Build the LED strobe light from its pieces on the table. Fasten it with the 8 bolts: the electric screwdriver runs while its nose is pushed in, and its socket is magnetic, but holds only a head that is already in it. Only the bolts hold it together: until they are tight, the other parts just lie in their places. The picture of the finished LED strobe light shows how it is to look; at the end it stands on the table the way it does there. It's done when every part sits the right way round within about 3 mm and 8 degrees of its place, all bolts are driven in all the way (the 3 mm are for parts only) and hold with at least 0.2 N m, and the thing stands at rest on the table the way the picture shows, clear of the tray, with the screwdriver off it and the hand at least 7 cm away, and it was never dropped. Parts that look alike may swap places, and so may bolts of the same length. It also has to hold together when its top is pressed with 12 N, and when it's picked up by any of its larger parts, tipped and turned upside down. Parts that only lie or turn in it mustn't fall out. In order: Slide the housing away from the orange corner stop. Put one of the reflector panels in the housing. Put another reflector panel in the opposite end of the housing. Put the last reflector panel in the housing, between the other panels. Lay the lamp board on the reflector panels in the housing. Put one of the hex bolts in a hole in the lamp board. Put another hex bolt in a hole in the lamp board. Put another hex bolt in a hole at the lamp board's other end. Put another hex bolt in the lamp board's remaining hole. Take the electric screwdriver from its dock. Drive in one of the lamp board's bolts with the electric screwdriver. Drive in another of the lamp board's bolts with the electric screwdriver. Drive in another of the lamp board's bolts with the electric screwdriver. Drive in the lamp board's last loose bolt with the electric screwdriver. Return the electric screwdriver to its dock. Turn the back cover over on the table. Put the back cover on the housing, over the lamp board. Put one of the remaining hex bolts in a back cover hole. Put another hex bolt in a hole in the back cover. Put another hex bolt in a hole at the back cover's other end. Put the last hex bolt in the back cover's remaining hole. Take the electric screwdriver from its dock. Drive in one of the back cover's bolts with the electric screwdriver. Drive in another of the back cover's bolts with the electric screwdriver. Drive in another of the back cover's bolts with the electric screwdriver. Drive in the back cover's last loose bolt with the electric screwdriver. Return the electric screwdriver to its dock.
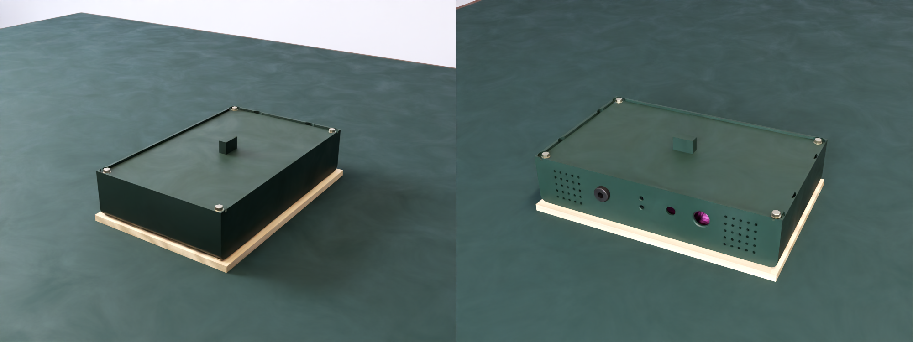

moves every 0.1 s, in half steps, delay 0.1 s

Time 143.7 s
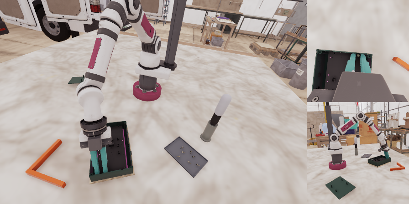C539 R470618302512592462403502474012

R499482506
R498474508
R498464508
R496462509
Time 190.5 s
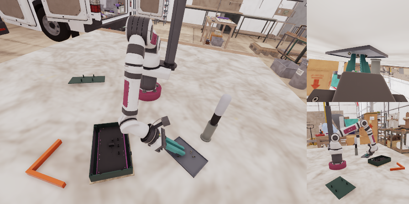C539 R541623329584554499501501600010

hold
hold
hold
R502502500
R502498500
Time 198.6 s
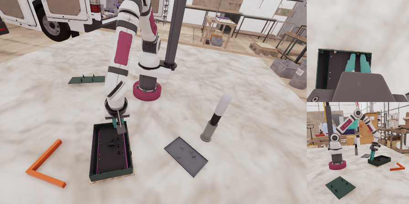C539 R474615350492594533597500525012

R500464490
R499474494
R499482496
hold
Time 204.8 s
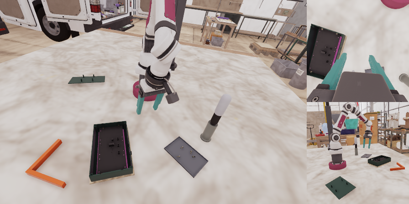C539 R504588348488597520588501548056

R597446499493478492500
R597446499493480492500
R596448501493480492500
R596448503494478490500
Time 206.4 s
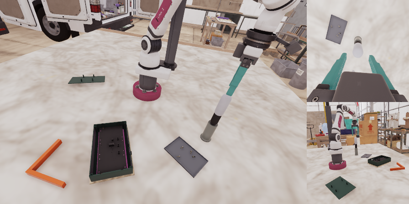C539 R570561350498600500551501586056

hold
hold
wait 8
R500506502
R499514504
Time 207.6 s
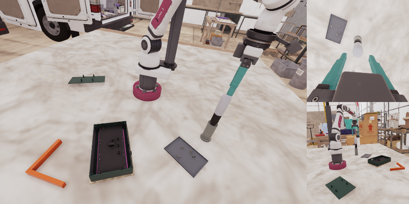C539 R570561350499600500552501586056

R497528503
R497544503500498500500
R499560504
R502570502
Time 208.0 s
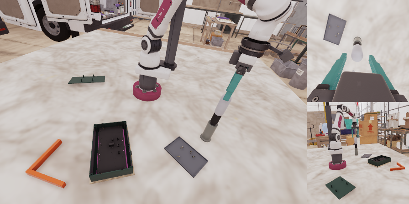C539 R570568351499600500551500586056

R502572500
R500572498
R500562498
R501548496
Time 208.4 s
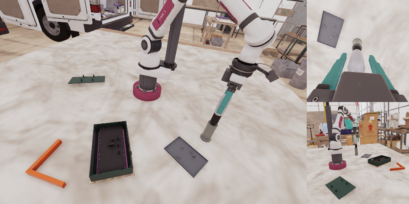C539 R570584351498600501551500586056

R503534497498500498500
R503524497
R500516498
R500510500
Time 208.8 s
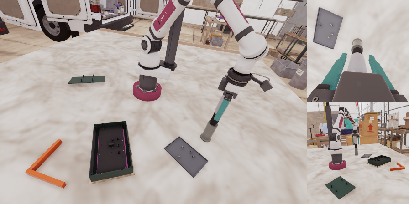C539 R571591350499600500551500586056

hold
R500502500
R500500500500500500460
R500500500500500500460
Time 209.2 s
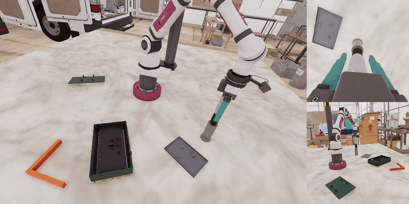C539 R571591350500600500551500586052

R500500500500500500460
R500500500500500500462
hold
hold
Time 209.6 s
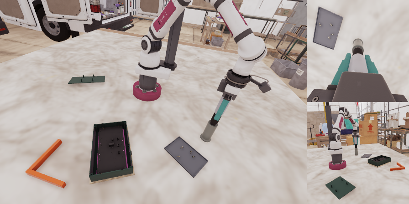C539 R571591350499600499551501586035

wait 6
R502496502
R502486500500500498500
R502470498
R501448496
R500430498
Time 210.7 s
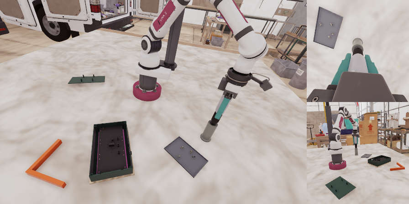C539 R571589350500600499551500586035

R498418502
R497416503
R498424500
R500440498
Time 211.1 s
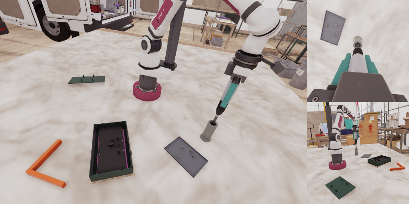C539 R570573350500600499551501586035

R500460500
R499478504
R500490502
hold
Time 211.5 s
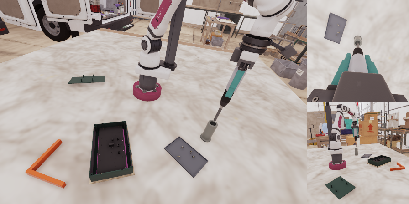C539 R570564350500600499551500586035

hold
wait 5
R493496496
R481492492
R463488484
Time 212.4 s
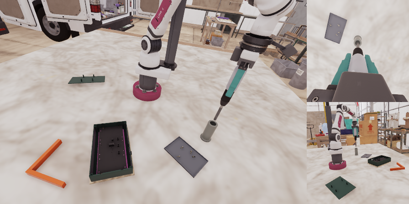C539 R570564350500600499551501586035

R446484474498500498500
R429484468499498496500
R416486465497496497500
R410490464497494497500
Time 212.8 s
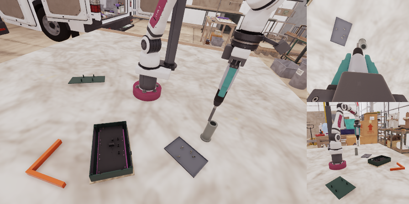C539 R560561345503600499551500586035

R408494461497494497500
R409500459497496495500
R407504457497496495500
R405506458497494497500
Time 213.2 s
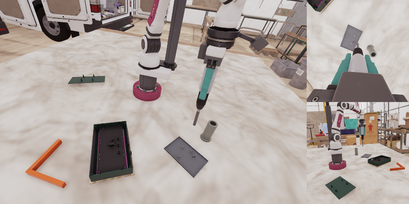C539 R541560337507600497547499588035

R405508458495494497500
R407510459495496497500
R407514457497496497500
R410516453497494497500
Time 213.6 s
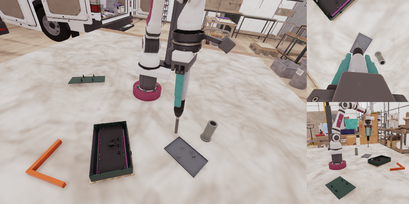C539 R522562329511599495544500590035

R411514450497494497500
R408516451497494495500
R405518457497494495500
R406522461495494497500
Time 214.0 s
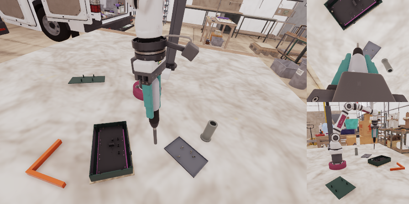C539 R503566319515599494540499591035

R408526461495496497500
R418526465497496497500
R430522472497496497500
R449516479497496497500
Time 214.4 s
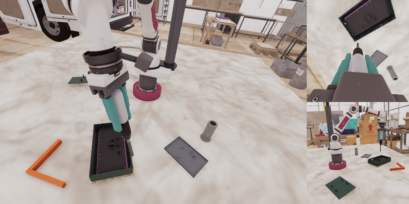C539 R485571311519598493537500593035

R469510485498496498500
R484506490
R493502496
hold
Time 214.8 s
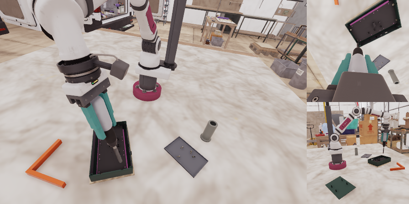C539 R477574308521597492535500594035

hold
hold
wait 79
R506500501499500504500
R517504506500500508500
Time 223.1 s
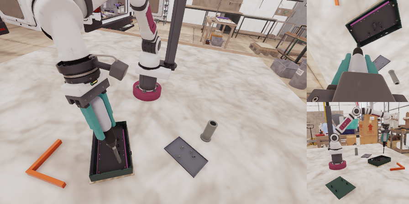C539 R477574308521597492535500594035

R529508508500500516500
R538512506499500522500
R542514505498500526500
R542516505496500528500
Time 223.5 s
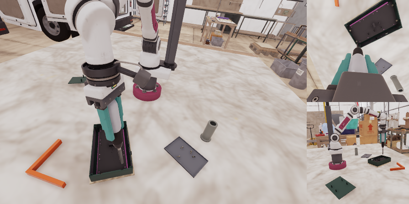C539 R483576309508599491534506594035

R538518504496500526500
R530520503497502522500
R519524498497502514500
R505524495498502508500
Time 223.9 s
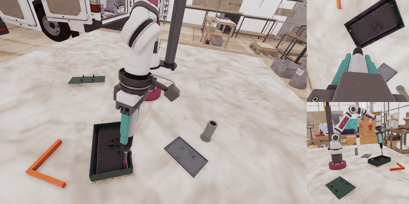C539 R491581310489599488533515593035

R497520495
R497510495
R498504498
R498502498
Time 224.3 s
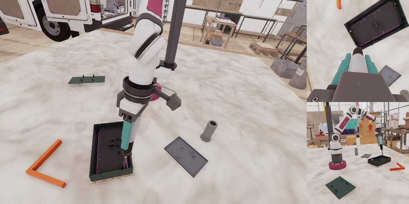C539 R490585309487599489534515593035

R498502498
R497500495
R497500495502500500500
R497498495
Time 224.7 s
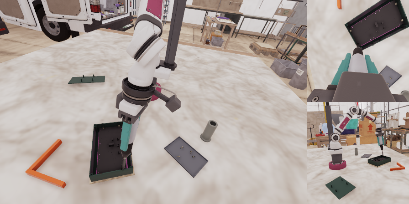C539 R490585308487599489534515593035

R497498495504500501500
R495498495
R493500496502500498500
R489500495503500495500
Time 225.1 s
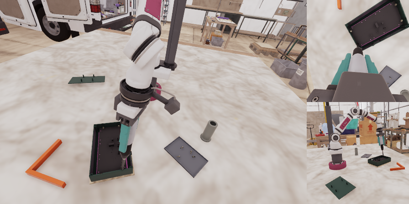C539 R489585307489599491534512593035

R485500493504500493500
R485500493504500493500
R483500492504500493500
R484502490504500491500
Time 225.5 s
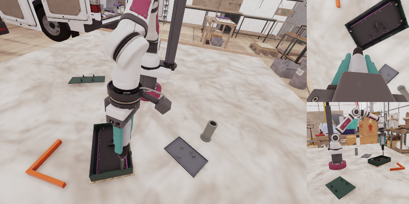C539 R487585306496600495534506594035

R485504493504500491500
R487504493504500493500
R497502495502500498500
R507504497503500507500
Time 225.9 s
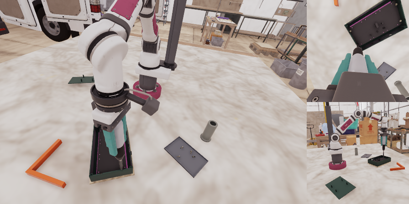C539 R484585305503600499535500594035

R511502498502500509500
R506502501501500506500
R502504502
hold
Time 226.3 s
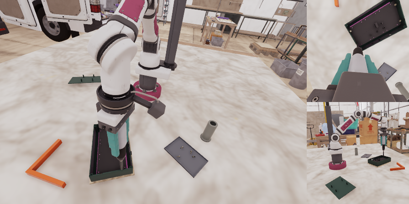C539 R486585304499600500535501594035

hold
hold
hold
hold
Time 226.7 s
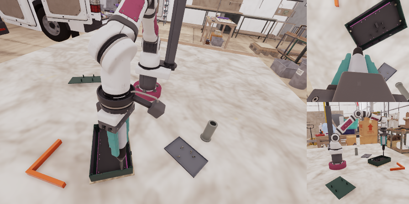C539 R486585304499600499535501594035

R500506500
R500508500
R500508500
R500508500
R500508500
